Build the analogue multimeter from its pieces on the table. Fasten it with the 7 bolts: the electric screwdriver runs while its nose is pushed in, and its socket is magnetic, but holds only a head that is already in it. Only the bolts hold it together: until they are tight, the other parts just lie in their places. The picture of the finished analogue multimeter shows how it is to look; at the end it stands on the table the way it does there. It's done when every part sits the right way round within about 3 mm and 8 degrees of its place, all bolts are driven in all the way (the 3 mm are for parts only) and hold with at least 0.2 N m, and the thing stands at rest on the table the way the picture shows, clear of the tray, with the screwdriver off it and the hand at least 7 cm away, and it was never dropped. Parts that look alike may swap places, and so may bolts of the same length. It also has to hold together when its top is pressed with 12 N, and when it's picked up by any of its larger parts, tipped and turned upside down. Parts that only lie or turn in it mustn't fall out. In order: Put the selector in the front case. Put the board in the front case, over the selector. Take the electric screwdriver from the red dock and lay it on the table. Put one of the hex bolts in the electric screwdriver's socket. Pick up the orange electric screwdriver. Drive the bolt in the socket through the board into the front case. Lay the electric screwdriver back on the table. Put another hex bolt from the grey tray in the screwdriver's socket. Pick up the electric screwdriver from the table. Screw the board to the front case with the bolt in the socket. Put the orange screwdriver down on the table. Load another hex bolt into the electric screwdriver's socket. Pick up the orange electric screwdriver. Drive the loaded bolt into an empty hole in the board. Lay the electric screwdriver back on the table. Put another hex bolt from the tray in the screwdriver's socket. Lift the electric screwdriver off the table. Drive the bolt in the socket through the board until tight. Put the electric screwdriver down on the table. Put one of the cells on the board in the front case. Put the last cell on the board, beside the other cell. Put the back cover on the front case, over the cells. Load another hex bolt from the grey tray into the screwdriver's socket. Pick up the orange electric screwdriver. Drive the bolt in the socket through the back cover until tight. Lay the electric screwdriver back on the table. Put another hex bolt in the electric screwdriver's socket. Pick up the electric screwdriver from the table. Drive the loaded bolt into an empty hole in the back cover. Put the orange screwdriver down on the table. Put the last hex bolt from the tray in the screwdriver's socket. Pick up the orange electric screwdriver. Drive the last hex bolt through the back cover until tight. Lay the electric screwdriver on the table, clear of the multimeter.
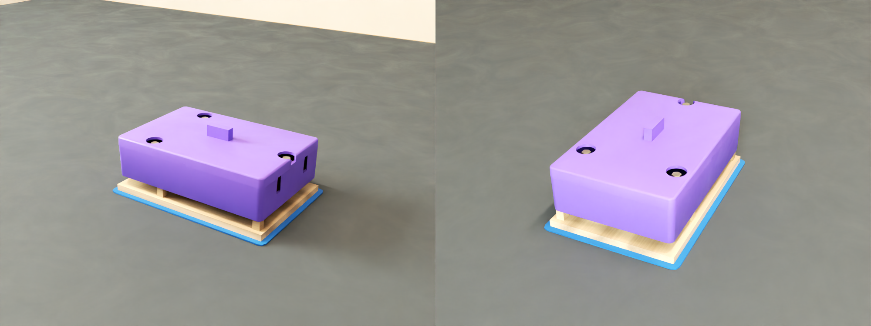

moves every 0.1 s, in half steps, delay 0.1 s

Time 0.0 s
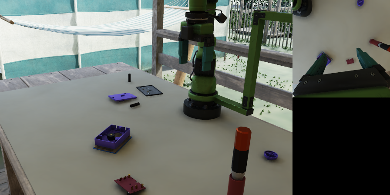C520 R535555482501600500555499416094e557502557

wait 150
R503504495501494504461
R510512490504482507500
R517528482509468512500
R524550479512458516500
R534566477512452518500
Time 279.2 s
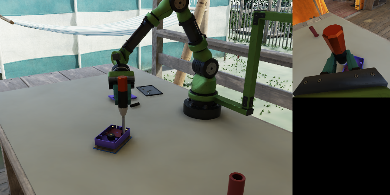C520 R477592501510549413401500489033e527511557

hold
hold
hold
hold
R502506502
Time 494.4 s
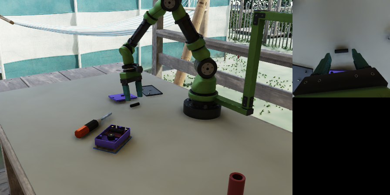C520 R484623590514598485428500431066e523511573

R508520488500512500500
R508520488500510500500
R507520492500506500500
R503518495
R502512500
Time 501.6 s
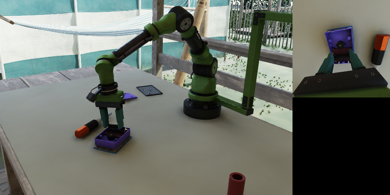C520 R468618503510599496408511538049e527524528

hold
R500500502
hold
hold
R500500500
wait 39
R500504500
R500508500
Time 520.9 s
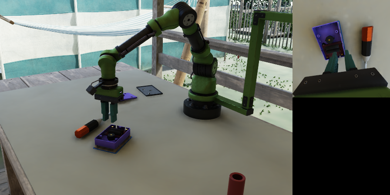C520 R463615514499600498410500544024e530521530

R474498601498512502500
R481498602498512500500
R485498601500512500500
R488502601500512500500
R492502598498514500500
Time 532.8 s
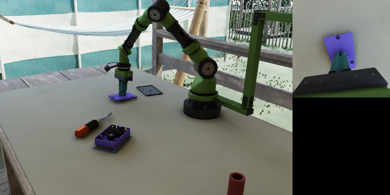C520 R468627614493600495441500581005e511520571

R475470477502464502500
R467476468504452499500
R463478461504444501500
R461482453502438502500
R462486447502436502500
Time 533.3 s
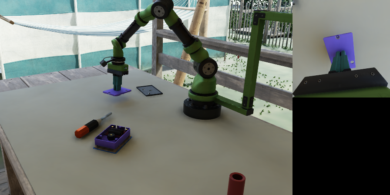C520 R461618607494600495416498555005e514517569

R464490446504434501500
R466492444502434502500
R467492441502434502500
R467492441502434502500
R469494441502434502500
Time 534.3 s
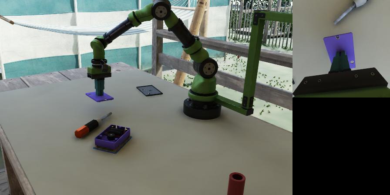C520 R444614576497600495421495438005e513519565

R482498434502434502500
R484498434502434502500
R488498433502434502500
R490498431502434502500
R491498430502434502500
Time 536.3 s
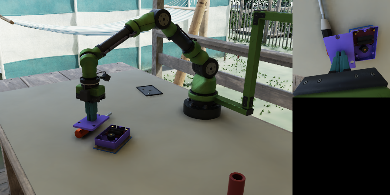C520 R447614511500600500592500461005e509526548

hold
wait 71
R515502493
R534504485
R548504478
R554504476
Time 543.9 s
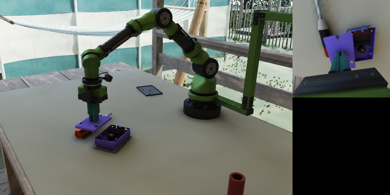C520 R451614509499600500592500460005e511525548

R556506476
R554508476
R545514480
R536520484
R523518491
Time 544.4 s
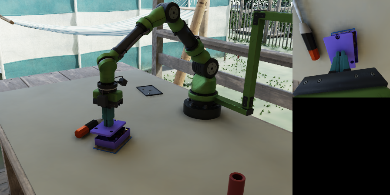C520 R465616503499600500592501460005e517520546

R509508496
hold
hold
hold
hold
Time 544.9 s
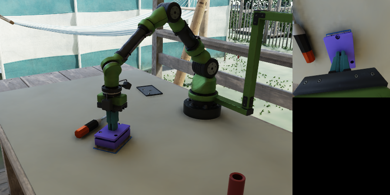C520 R468619502500600500592500460005e518520545

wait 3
R500504500
R500508500
R500508500
R500508502
R500508500
R500512500
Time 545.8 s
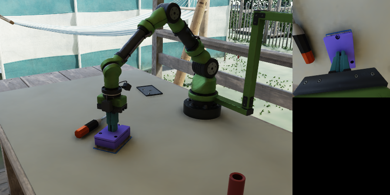C520 R467620502499600500592501460005e518521545

R500500500
hold
hold
hold
hold
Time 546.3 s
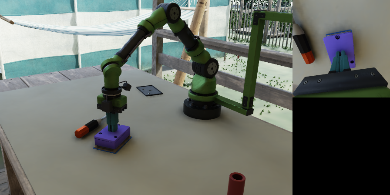C520 R467620502500600500592500460005e518521545

hold
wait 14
R500500500498498500500
R502500500
R502502498
hold
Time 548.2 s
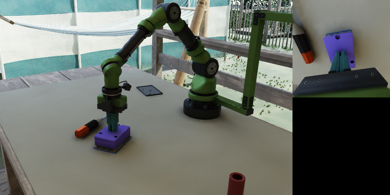C520 R468620502499600499592500461005e518520545

R502502498
hold
R504502499
hold
R504504501
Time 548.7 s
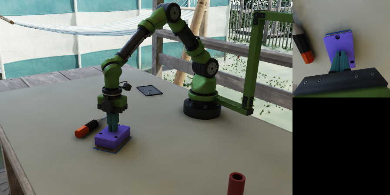C520 R468620502499600500592501461005e518520545

hold
R502504502
R498504502
R498502500
R496502499
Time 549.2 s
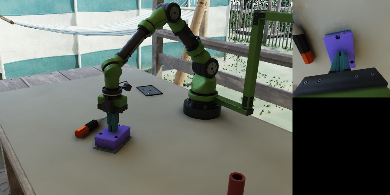C520 R468620502500600499592500461005e518521545

R498502498
R502502498
R504502497
R505502497
R505502497498500500500
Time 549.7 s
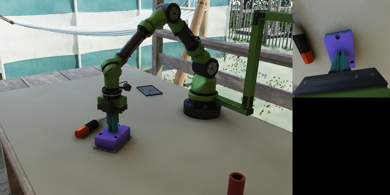C520 R468620502499600500592500461005e518521545

R506502499
hold
R504504501
hold
R504504499
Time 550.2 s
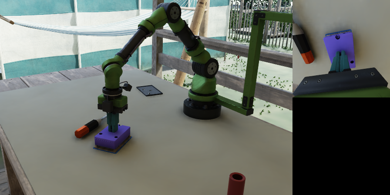C520 R468620502499600499592501461005e518520545

hold
R502504500
hold
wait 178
R502502502
R500500502500500500514
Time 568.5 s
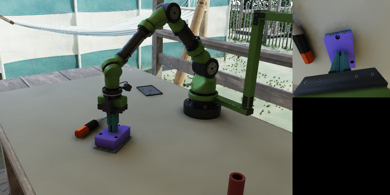C520 R468621502499600499592500461005e518520545

R500500502500500500511
hold
hold
hold
hold
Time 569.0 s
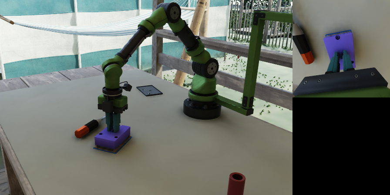C520 R468620502499600499592500461016e518520545

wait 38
R502492500
R502476500
R499464504500496502500
R495460515504492509500
R489462537506486517497
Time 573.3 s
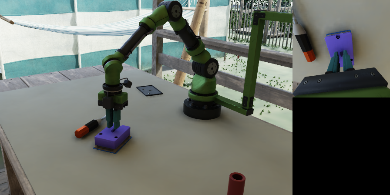C520 R468616502498600499592501462016e520518546

R480460561506482527507
R473454577505482534500
R470450582505486534500
R473446583502490530500
R477444585500496529500
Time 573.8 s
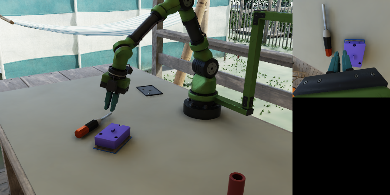C520 R462604519474596502593526476013e532508555

R481444586498500527500
R484444587497502523500
R486446589496504519500
R490450588494508518500
R494454587493510516500
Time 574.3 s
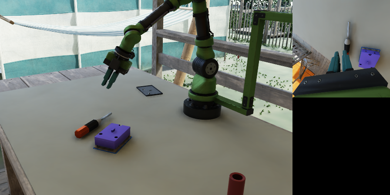C520 R457589542452588499585546475013e549502567

R500456588493512514500
R507458591492512512500
R512462596492514510500
R513466600491516508500
R515470599491516504500
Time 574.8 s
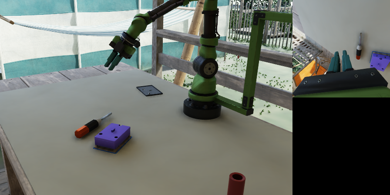C520 R458578566441581499575554462013e563501574

R519474598490516502500
R521482602490518500500
R524494603489518498500
R521504602489518496500
R523514599491520494500
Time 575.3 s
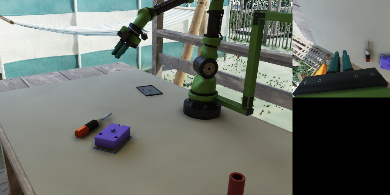C520 R463572594439579500567551446013e570501577

R527520601490520492500
R531528600489520488500
R534536595491518486500
R535546589490518484500
R536554582490518484500
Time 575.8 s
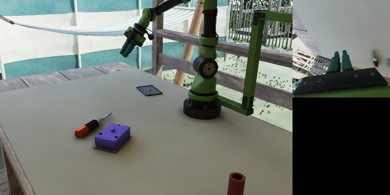C520 R471578620447585502560539430013e561501577

R536564574490516482500
R540574565491514477500
R544582554493514475500
R546588545493514475500
R548590535494510473500
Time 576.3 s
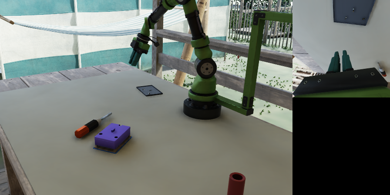C520 R482596639464593501555522419013e536505579

R552592522494508471500
R555590507496506470500
R556580494500504471500
R550566487503502475500
R538552486502500481500
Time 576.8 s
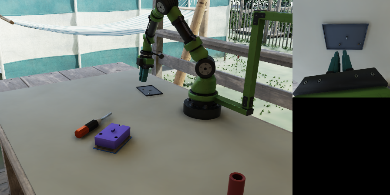C520 R496620643489599498552504415013e518515585

R524536489501498487500
R511516494
hold
hold
hold
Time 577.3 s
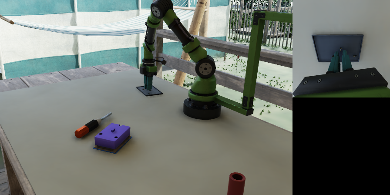C520 R501628641499600499553500415013e514518585

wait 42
R500504502500510500500
R498508502500522500500
R498508502500528500500
R500508502500526498500e482514492
R500510502500518500500
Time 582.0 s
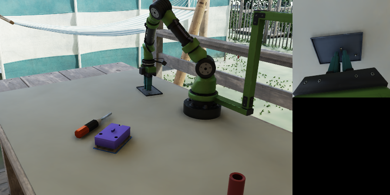C520 R501629642499600499539500408013e511520585

R500510500
R502510500
R502510500
R500508500
R500500500
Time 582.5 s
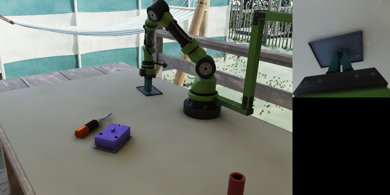C520 R501632642499600499534500406013e510522585

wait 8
R500500500500500500496
hold
R500500500500500500496
R500500500500500500497
hold
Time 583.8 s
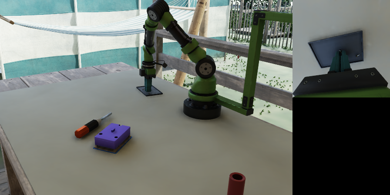C520 R501632642499600499534500406007e510521585

hold
R500500500500500500504
R500500500500500500504
R500500500500500500504
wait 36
R500498500
R498486498
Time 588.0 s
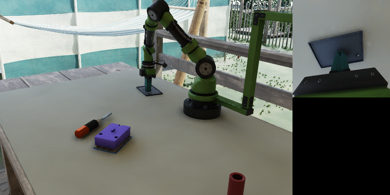C520 R501632642499600499534500406002e510521585

R493472497500502500500
R474472491502510508500
R450480484501522516500
R427490472501532522500
R412494461499542527500e500496463
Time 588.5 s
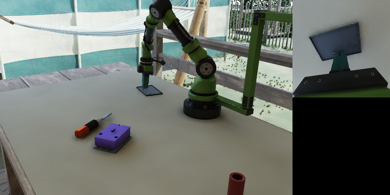C520 R496626640493600501526502403002e513519581

R406492452498548531500
R405490448494552532500
R411488445490556531500
R417488444486558530500e500502451
R426490440483560526500
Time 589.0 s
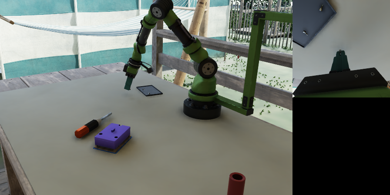C520 R471624627468595506480500402002e513517571

R436494438481560525500
R446494436478560523500
R456492436475558519500
R466494436473558516500
R476498436472560514500
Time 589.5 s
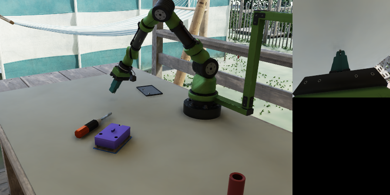C520 R454622610453588511434474429002e515518557

R486500431471560510500
R497502425471560508500
R509506425470560504500
R516510423470560502500
R522514420469560500500e529522426
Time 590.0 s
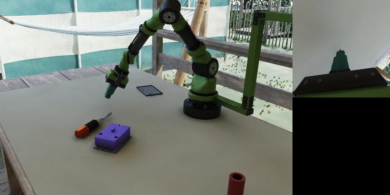C520 R452622591453587515412455483002e521519544

R526518419471560496500
R531518424472556494500
R533516432476550493500
R529518443482540494500
R519518455489528494500
